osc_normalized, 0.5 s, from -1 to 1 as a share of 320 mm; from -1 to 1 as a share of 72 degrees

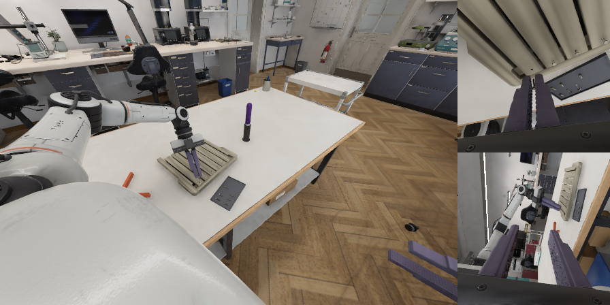R 433 -177 980, 0 100 0, 1 0 -100, 46. L 387 423 829, -21 -49 -84, 92 -40 0, 6. Base. Head 38 42. Camera 136 52 1343, 58 46 -67, 62 -78 0

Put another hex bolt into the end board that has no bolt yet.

[0.000, 0.000, 0.000, 0.000, 0.000, 0.000, 0.28, -0.001, 0.002, -0.022, 0.000, 0.000, 0.000, 0.91, 0.000, 0.000, 0.000, 0.000, 0.000]
